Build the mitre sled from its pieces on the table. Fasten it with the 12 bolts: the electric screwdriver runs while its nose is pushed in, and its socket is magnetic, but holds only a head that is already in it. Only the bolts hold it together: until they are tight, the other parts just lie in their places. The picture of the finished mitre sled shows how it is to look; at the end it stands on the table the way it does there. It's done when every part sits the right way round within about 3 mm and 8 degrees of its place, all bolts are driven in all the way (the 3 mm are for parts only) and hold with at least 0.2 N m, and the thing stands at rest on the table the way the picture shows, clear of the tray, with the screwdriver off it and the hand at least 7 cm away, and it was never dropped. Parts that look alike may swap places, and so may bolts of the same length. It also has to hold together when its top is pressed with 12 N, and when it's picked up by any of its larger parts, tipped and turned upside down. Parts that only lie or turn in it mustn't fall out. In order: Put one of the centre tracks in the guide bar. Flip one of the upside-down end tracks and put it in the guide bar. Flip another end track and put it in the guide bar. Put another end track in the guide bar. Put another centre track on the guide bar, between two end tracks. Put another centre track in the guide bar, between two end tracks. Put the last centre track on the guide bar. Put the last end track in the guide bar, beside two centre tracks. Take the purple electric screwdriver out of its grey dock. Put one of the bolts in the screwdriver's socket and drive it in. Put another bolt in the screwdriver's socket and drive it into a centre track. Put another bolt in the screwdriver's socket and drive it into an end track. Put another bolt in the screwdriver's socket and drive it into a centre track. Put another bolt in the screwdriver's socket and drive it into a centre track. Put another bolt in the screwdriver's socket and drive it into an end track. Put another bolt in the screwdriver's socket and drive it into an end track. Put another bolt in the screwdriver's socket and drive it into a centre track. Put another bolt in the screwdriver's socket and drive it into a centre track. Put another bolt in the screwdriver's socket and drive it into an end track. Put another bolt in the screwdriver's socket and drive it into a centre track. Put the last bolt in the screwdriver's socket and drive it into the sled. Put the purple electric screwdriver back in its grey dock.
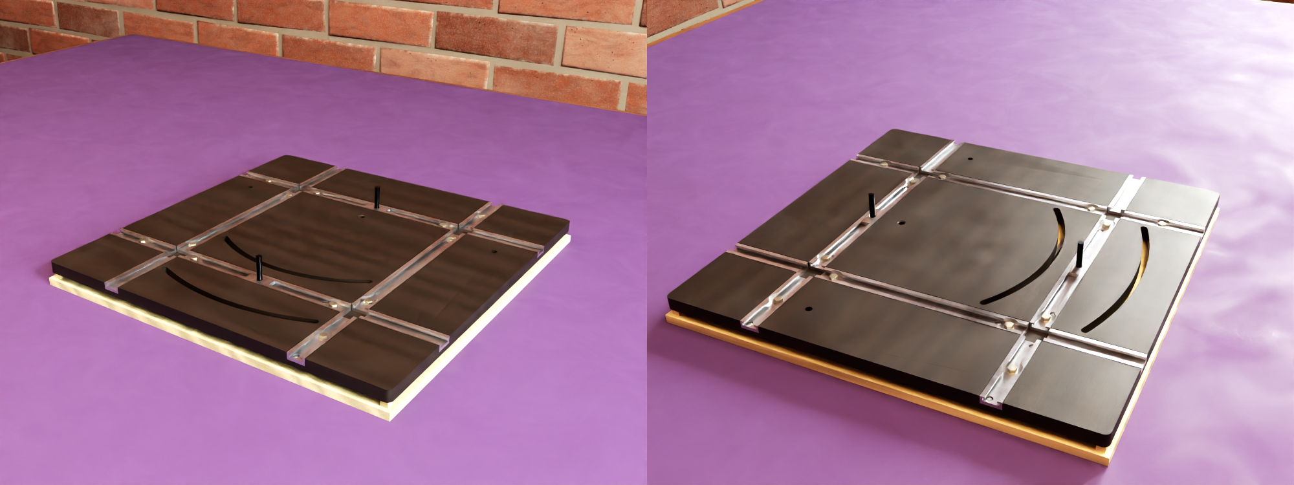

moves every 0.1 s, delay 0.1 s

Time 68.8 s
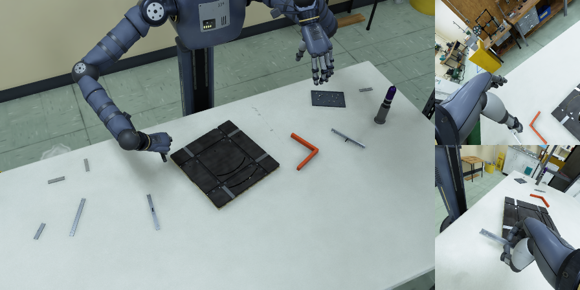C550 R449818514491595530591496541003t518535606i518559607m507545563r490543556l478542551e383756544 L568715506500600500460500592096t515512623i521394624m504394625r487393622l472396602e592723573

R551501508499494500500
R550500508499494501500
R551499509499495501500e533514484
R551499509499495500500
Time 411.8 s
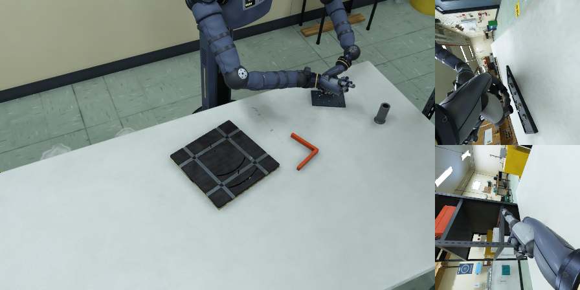C550 R637790584588465531544536417000t566595580i522537571m505531563r489530561l471543573e517774564 L623835605499551414600500499000t518460606i519447608m507457568r490459560l479460555e628776712

R500504503
R500501502
hold
hold
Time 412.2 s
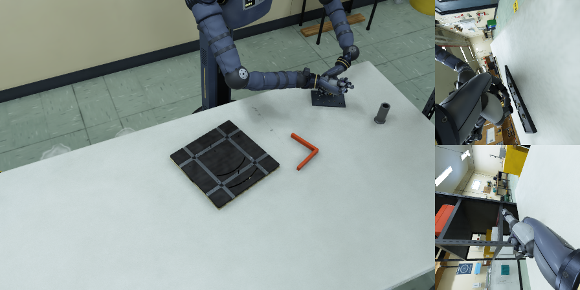C550 R637792585588465531543536417000t566595580i522537571m505531563r489530561l471543573e517775565 L623835604499550414600500499000t518460606i519447608m507457568r490459560l479460555e628776712

hold
R500499500501500500500
hold
hold
hold
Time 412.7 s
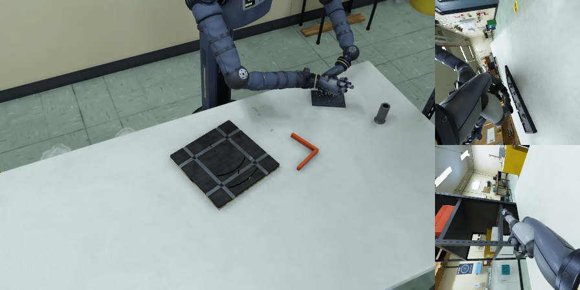C550 R637792585588464531543536418000t566595580i522537571m505531563r489530561l471543573e517775565 L623835604499551414600500499000t518460606i519447608m507457568r490459560l479460555e628776712

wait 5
Lt500497499i500503498
L500499500t501495498i501505497m500499498r499499499l500500499
Lm500500497r499499498l500499498
L500497499m500500497r500499497
L501497498m500500497l500499498
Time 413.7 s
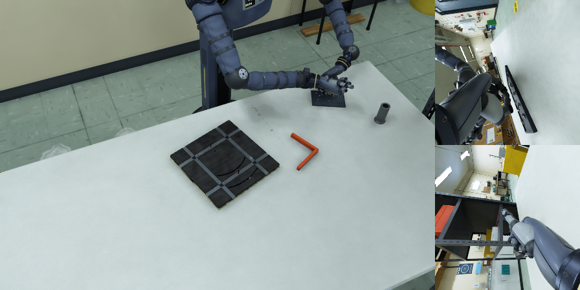C550 R637792585588464531543536418000t566595580i522537571m505531563r489530561l471543573e517775565 L624835604499551414600500499000t518460606i519447608m507456566r490458559l478459553e628776712

L501497498m500499498r500499498l500499498
L500497499
L500498499m500499499r500499499
L500499498r500500499
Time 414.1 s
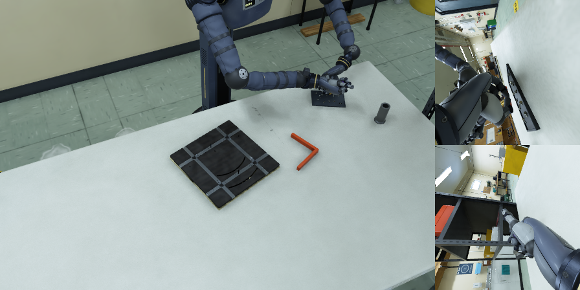C550 R637792585588464531543536418000t566595580i522537571m505531563r489530561l471543573e517775565 L624834604499551414600500499000t518460606i519447608m507455563r490457557l478458551e629775711

L500500497
L500500497t500495497
L500500497
L499499498
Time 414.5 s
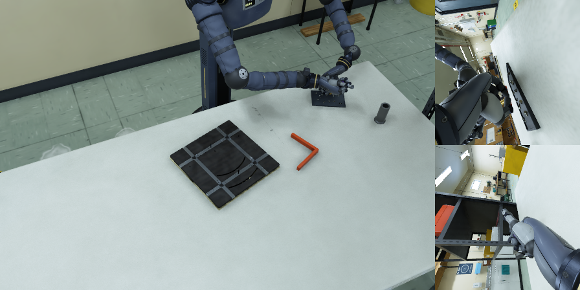C550 R637792585588464531543536418000t566595580i522537571m505531563r489530561l471543573e517775565 L624834603499551414600500499000t518460606i519447608m507455563r490457556l478458551e629776710

L499499499i501506497
L499499499
hold
hold
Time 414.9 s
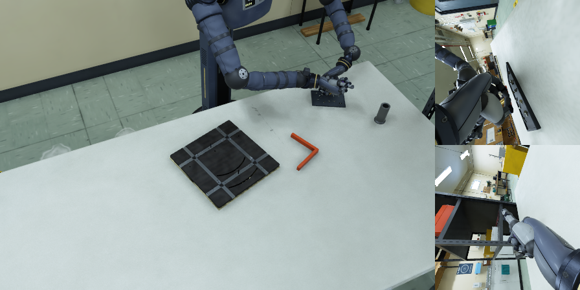C550 R637792585588465531543536418000t566595580i522537571m505531562r489530561l471543573e517775565 L624834602499551414600500499000t518460606i519448608m507455563r490457556l478458551e629776710

hold
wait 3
L500500498
hold
hold
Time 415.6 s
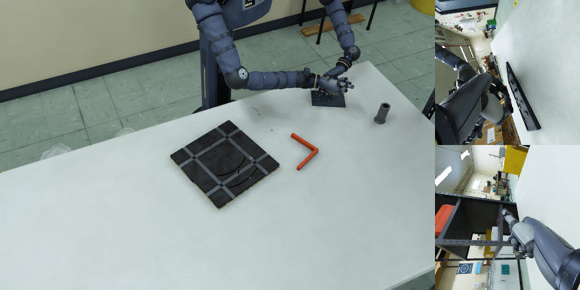C550 R637792585588465531543536417000t566595580i522537571m505531562r489530561l471543573e517775564 L624834602499550414600500499000t518460606i519448608m507455563r490457556l478458551e629776710

hold
Lt499495497
hold
Lt499494497i501506496
L499499500502500500500t500493496
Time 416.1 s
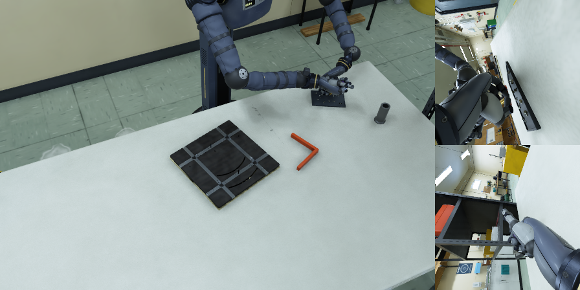C550 R637792585588465531544536417000t566595580i522537571m505531562r489530561l471543573e517774564 L624834602499550414600500499000t518460606i519448608m507455563r490457556l478458551e629776710

L499498500506500500500
L500497500509500500500i501507496
Rm500501496r500501497 L500497501512500500500
L500497501513500499500
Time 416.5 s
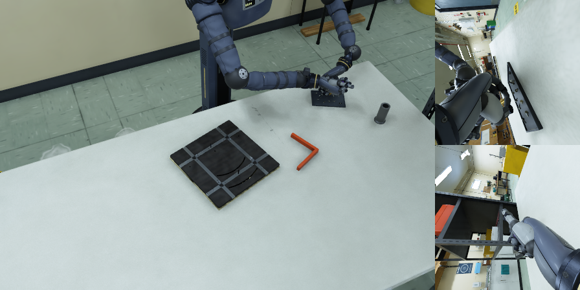C550 R637792585588465531544536418000t566595580i522537571m505531562r489530561l471543573e517774564 L624834602499559419600500499000t518460606i519448608m507455563r490457556l478458551e632773708

L500497501512500499500
L500497501510499500500
L500497501507500500500
hold
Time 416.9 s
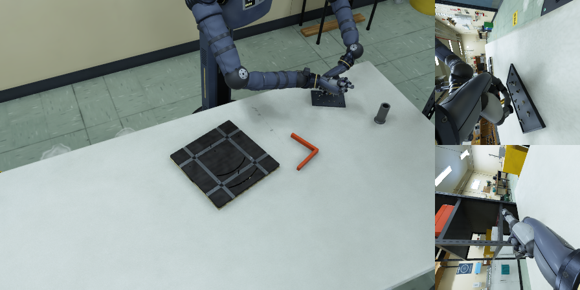C550 R637792585588465531543537418000t566595580i522537571m505531562r489529561l471543573e517775565 L624834603500571430600500500000t518460607i519448608m507455563r490457556l478458551e635769705

L499498500499500500500
L499497499495500500500
L500496499492500500500
L500495498491500500500
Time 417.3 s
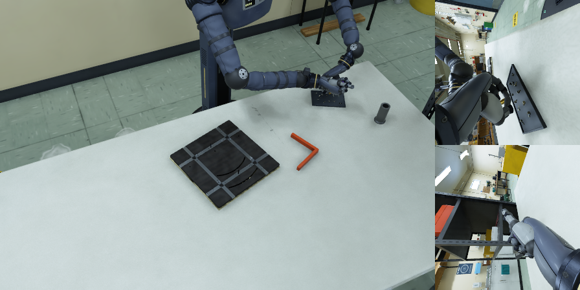C550 R637792585588465531543537418000t566595580i522537571m505531562r489529561l471543573e517774564 L624833603499569427600500499000t518460606i519448608m507455563r490457556l478458551e634770707

L500495497491500500500
Rr499501497 L500496497493500500500
L500496498496500500500
Lt498494496
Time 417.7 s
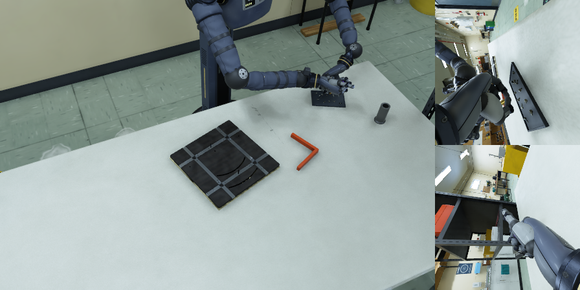C550 R637791585588465531543537418000t566595580i522537571m505531562r489529561l471543573e517774564 L624832602499560420600500499000t519460607i519448608m507455563r490457556l478458551e632772709

R499502501 Lt498493496
hold
Rm500501496 Lt500492495
Rr500501497 L499499498t500493496
